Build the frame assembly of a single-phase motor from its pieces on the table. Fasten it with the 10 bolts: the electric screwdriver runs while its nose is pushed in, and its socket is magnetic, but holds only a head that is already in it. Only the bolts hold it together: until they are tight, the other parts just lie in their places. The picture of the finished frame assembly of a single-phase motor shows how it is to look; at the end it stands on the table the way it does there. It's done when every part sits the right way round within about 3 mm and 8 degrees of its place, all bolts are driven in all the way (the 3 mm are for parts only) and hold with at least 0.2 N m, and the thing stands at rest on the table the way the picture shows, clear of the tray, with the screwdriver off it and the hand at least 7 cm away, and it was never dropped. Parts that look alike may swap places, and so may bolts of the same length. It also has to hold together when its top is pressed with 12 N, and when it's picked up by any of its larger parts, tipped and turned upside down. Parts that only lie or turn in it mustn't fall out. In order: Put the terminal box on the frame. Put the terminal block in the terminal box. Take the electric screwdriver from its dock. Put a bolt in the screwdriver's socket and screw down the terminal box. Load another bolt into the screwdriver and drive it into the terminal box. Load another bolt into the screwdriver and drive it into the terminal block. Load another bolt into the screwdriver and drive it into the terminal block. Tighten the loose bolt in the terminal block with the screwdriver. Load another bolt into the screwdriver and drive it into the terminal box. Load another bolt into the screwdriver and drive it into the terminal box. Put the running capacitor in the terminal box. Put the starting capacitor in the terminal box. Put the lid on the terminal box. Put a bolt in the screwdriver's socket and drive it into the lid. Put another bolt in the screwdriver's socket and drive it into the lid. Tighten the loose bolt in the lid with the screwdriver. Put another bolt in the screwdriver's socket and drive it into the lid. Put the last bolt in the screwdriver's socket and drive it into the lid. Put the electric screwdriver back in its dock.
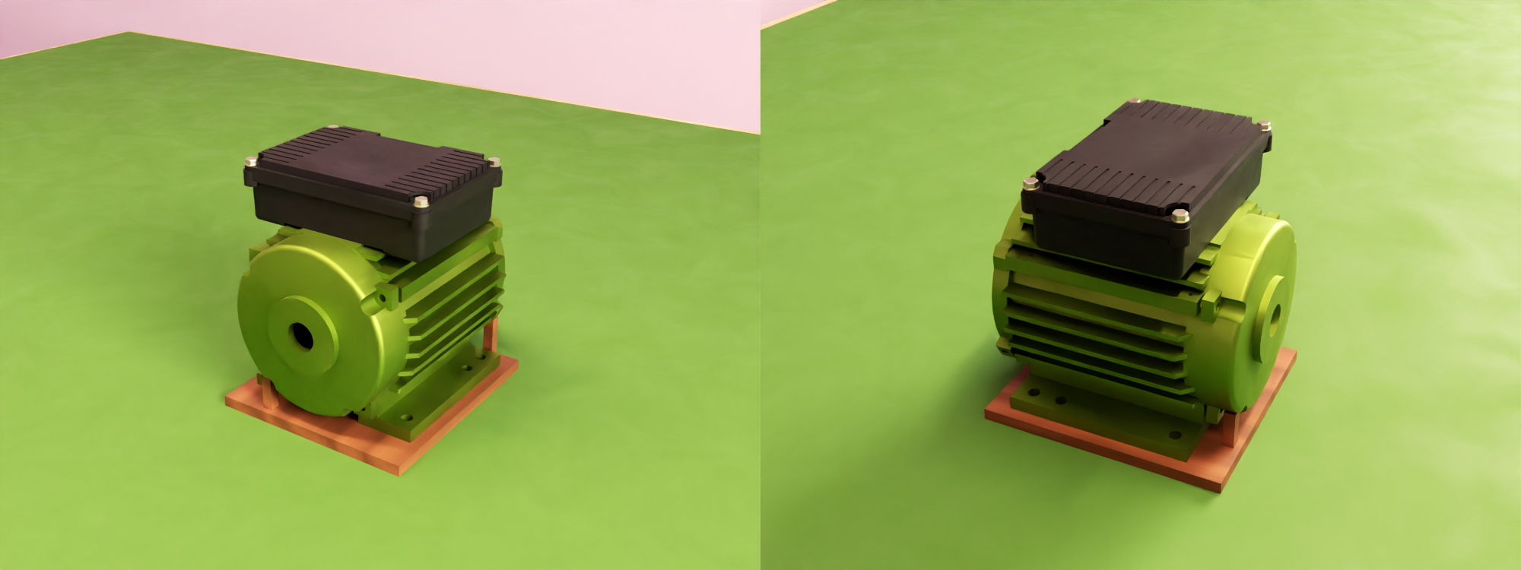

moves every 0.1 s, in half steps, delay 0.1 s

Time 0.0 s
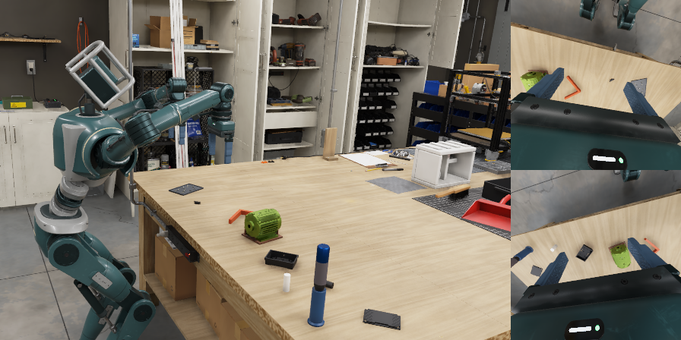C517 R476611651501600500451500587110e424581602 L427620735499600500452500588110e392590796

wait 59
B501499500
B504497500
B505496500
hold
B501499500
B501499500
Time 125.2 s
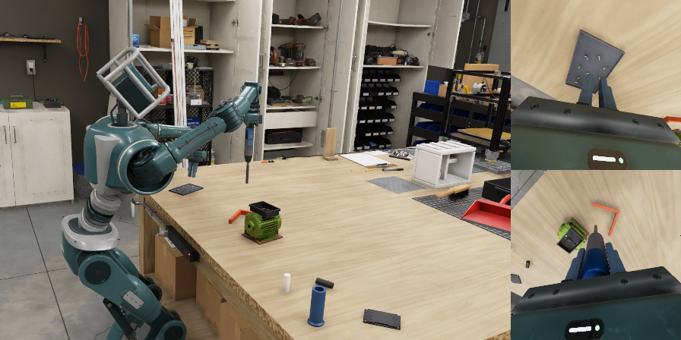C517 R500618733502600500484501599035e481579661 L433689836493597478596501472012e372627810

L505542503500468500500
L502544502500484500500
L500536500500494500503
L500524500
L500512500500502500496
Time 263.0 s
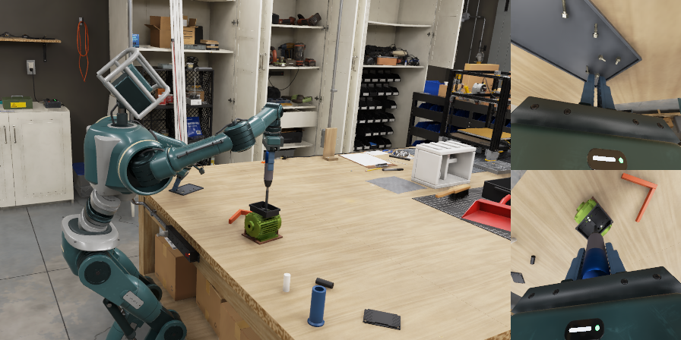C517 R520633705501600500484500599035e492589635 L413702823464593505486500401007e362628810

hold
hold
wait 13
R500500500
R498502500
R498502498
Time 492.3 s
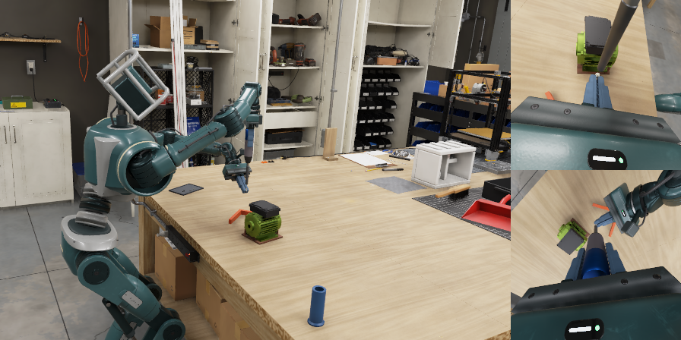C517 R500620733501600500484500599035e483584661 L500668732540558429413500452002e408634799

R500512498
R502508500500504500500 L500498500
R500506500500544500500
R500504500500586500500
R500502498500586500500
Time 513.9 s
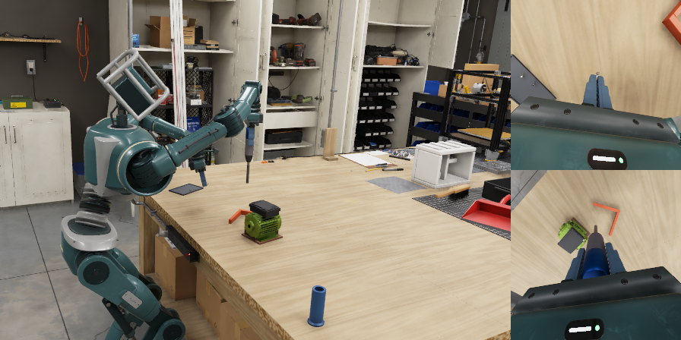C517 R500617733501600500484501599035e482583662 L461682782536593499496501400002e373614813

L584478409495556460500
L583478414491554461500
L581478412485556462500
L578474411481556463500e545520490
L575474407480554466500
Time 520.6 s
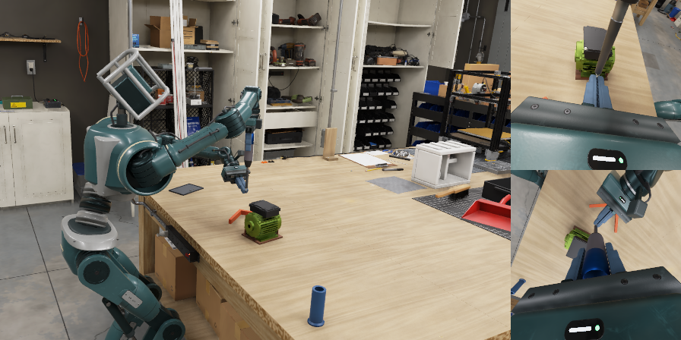C517 R500622733501600500529500596035e484583660 L500668731543546423413500451002e405639800

R500500500500496500500
R500500500500426500500e502506502
R498500500500390500500
R498500500500384500500
R500500500500384500500
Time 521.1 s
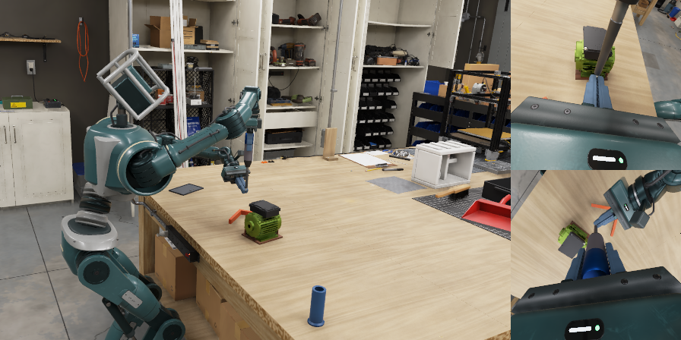C517 R500622733501600501472500596035e485585660 L500668731543547423413500451002e405639800

R500500500498388500500 L500498500498500498500
R500500498498460500500e500500502
R500500500500554500500
R500500498500606500500
R500500500500616500500 L500498500
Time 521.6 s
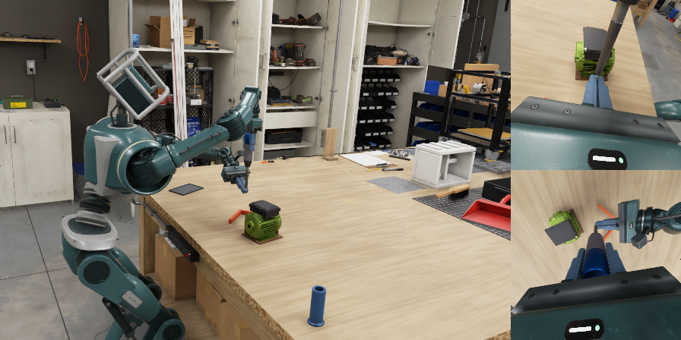C517 R500622732501600501467500594035e485586660 L500668731543546422413500451002e405639800

R500498500500616498500e489482498
R500498500500614500500
R500496498500578500500
R500496500500532498500
hold
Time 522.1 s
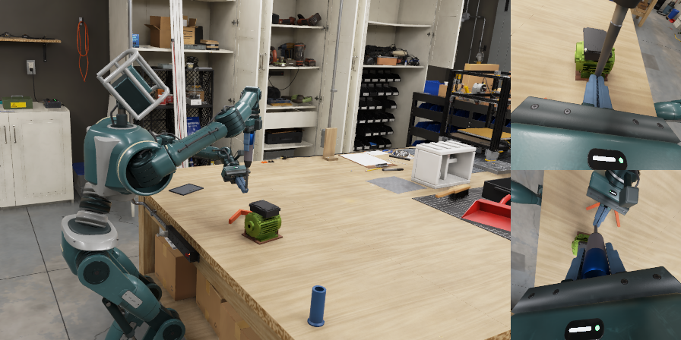C517 R500622733501600499543500590035e483583660 L500667731544545422413501451002e405639800

hold
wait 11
R500494498
hold
hold
hold
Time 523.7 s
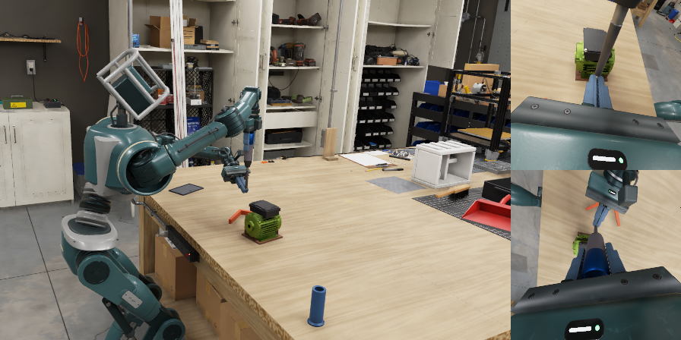C517 R500622732501600500543500590035e483583660 L500667731544545422413501451002e405639800

R500496500
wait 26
R500498500 L500502500502500502514
L500502500502500502508
L500500500500500500500
hold
hold
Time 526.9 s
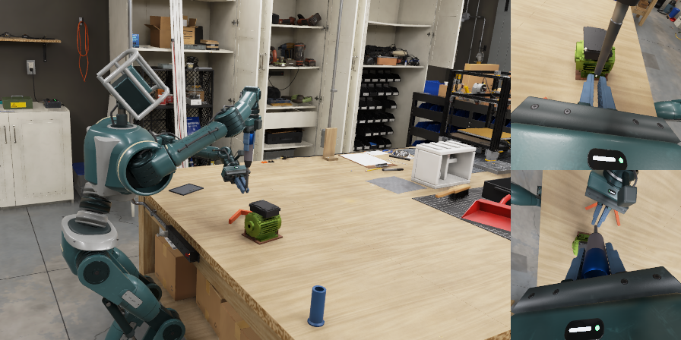C517 R500622732501600499543500590035e483583660 L500668731543546422413500451009e405639800

hold
L498500502
R500486498 L493502514
R504472491500496502500 L484506530500498500500
R514474464500486500500 L476508548505486503500
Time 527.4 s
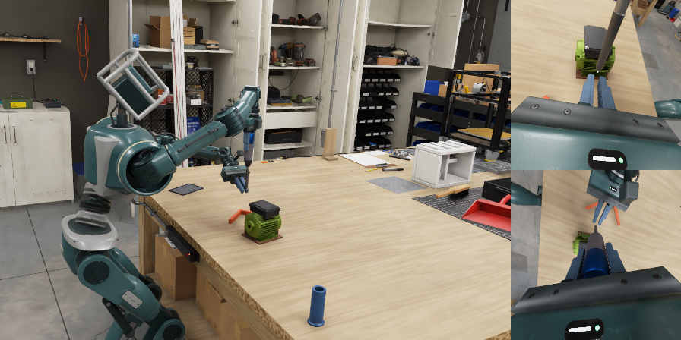C517 R501619731501600499541500591035e483582660 L498669736545546423414500450009e402639801

R528488434500474500500 L472510560510472508500
R535496420500470500500 L474512559515458511500
R532496425500472502500e516502433 L479512552515450513500
R529496430500472500500 L478510550516448515500e472404521
R530496434500474500500 L478508546512452516500
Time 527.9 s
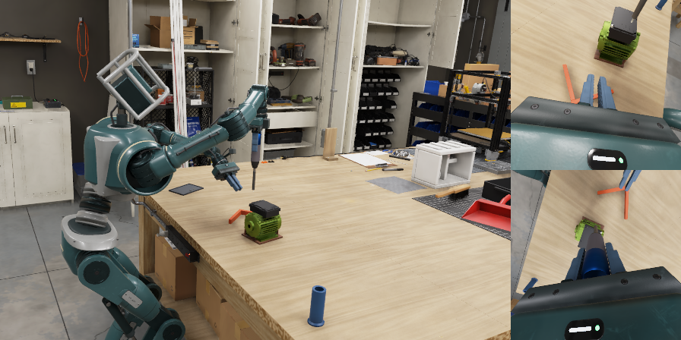C517 R509618712501600500516500599035e487582642 L492672751564561454441501419009e390624809

R529498436500474500500 L479508544508454517500e485448505
R529500438498474500500 L477512544508452519500e483492506
R535496429500472500500 L472512556509442523500
R537496420500468500500 L467512563508432525500
R532510431500474500500 L462514566504426528500
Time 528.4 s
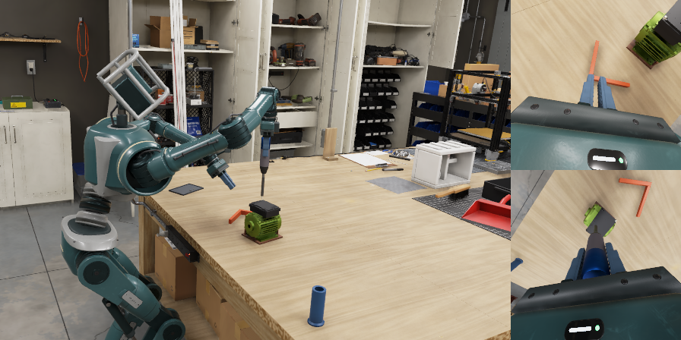C517 R517618694501600500492500600035e489587628 L485675764566574489482501402009e386618811

R519522459500484500500 L462512566500426529500
R507528484498492500500 L459512565496426530500
R502530498e502506491 L457514563493426530500e517486494
R500522502 L456514559488428529500
R500512502 L454516558485428526500
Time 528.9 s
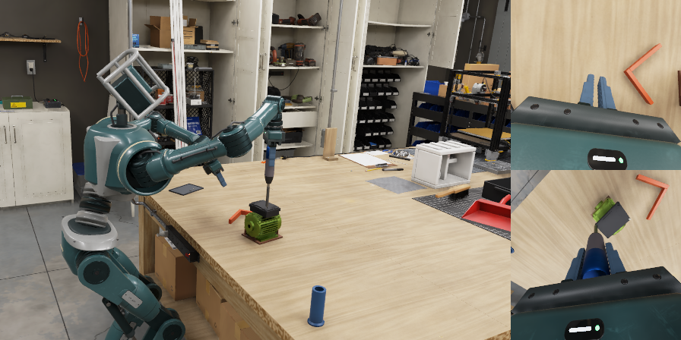C517 R520625689501600500484501599035e490590622 L474678782539589522548500412009e389616810

L453516556481426525500
L455512553478428521500
L454512551477428517500e487500505
Re498500498 L456512549475428516500
L459510546474428510500e475506508
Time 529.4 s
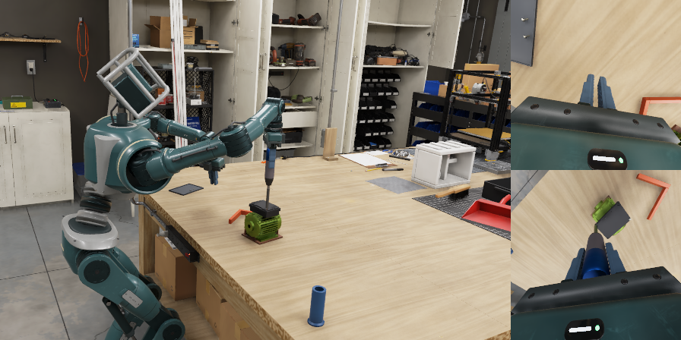C517 R520627689501600500484500599035e490590622 L460683798505599515595500468009e387617811

Re498506500 L461512544473430506500
L463506543472428502500e459506509
L463510543469428501500
R500496500 L467506546470428494500
L466512549472428492500
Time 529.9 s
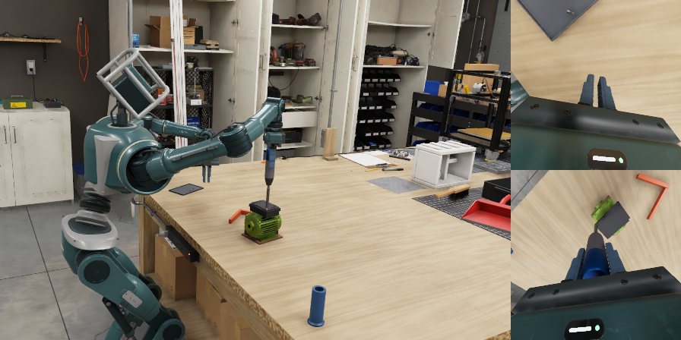C517 R520626689501600500484500599035e490590622 L450685809503599490594500534009e375620813

L470508550475428487500
L473506551476428485500
L475504551479428480500
L475506553481428478500
L475508555484432475500
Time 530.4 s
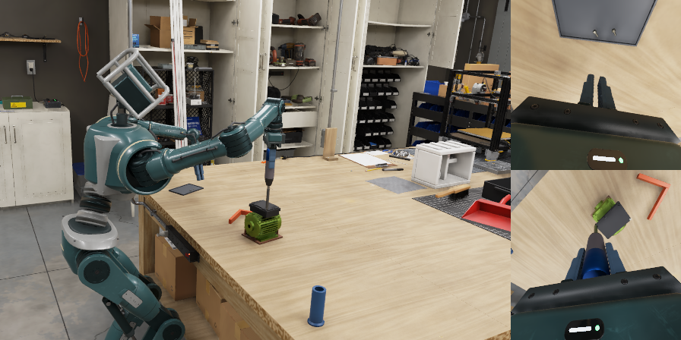C517 R520626689501600500484500599035e490590622 L443687823531593481552500586009e356623813

L475514553488436476500
L481528541494450481500
L484544528497466486500
L491546514498482492500
L493540506
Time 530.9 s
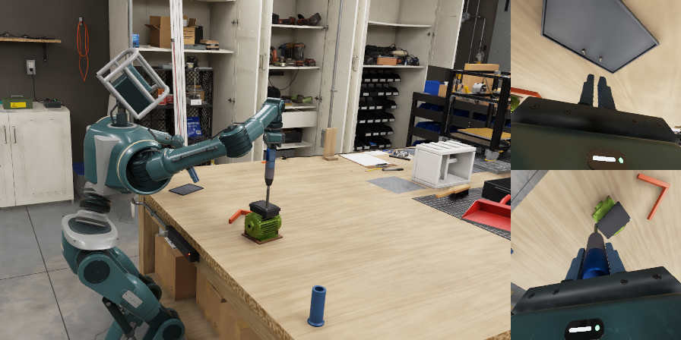C517 R520626689501600500484500599035e490590622 L439695831548587490520500598009e344625811

L498526500
L500516500
hold
L500502500
hold
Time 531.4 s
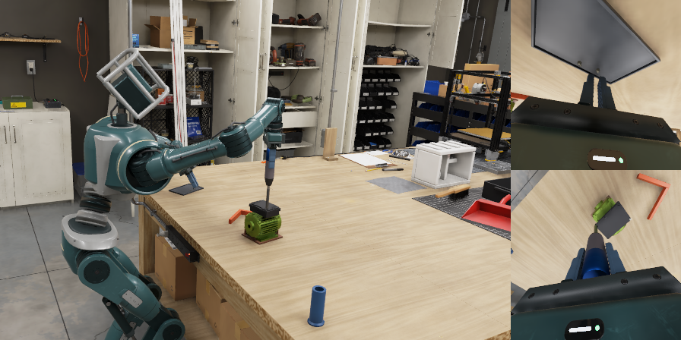C517 R520626689501600500484500599035e490590622 L439699831549587490520500598009e345626811

hold
hold
hold
hold
hold
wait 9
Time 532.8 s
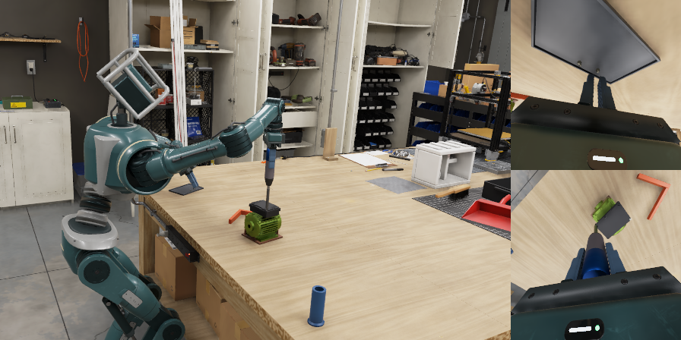C517 R520626689501600500484500599035e490590622 L439699831549587490520500598009e345626811

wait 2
R500500500
R500504502 L500502500500504500500
R498508502 L500504500500506500500
R498508500 L502506500500506500500
L502506500500506500500
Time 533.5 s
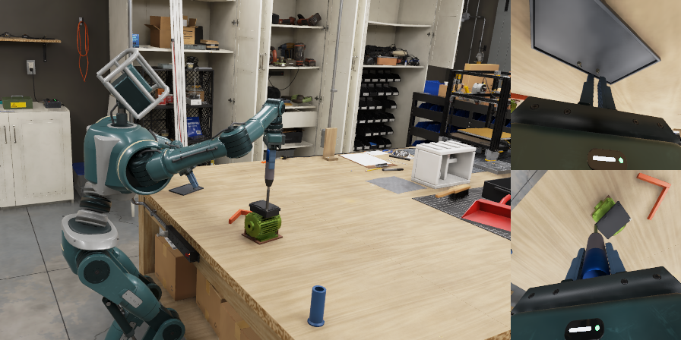C517 R520628689501600500484501599035e490591622 L439700831548587488523500597009e346626812

L500506500
L500508500500502500500
L500508500
L500508500
L498508500
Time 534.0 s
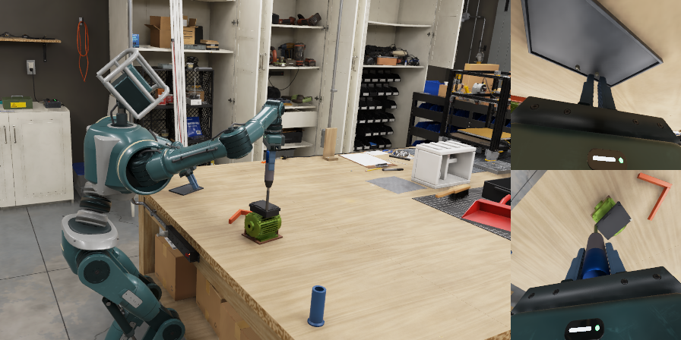C517 R520628689501600500484500599035e490591622 L439702831548587487525500597009e347627812

L500500500
hold
hold
hold
hold
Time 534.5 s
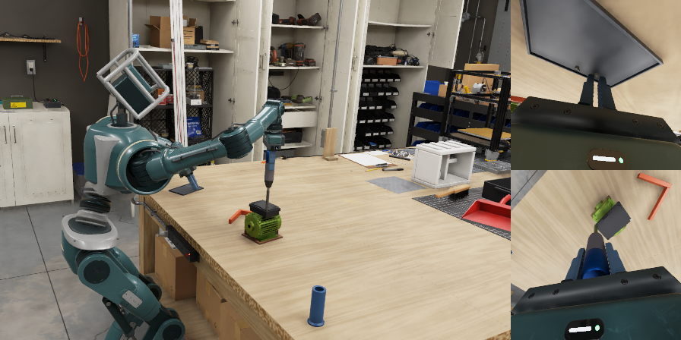C517 R520628689501600500484500599035e490591622 L439702831548587487525500597009e347627812

hold
hold
hold
hold
hold
hold
hold
hold
hold
hold
hold
R500500500 L498500500
R500504500
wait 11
R500498500
R500496500
R500494500
hold
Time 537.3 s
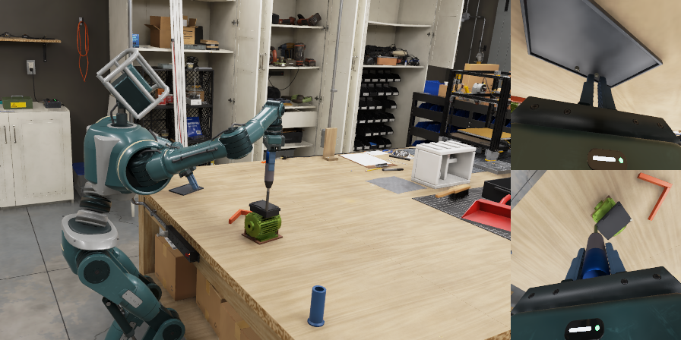C517 R520629689501600500484501599035e490591622 L439702831548587487525500597009e347627812

R500496500
R500502500
hold
hold
hold
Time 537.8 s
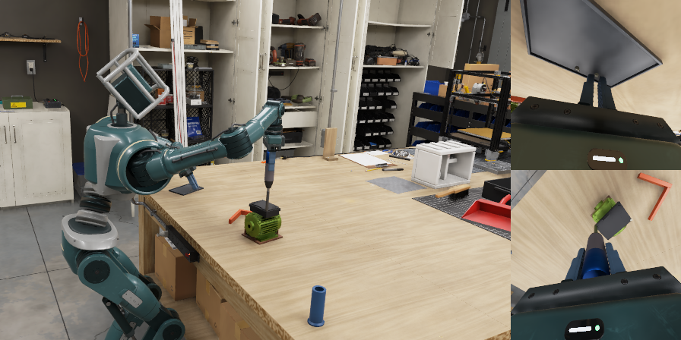C517 R520629689501600500484500599035e490591622 L439702831548587487525500597009e347627812

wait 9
R500498500
R500494500
hold
R500496502
R500500500
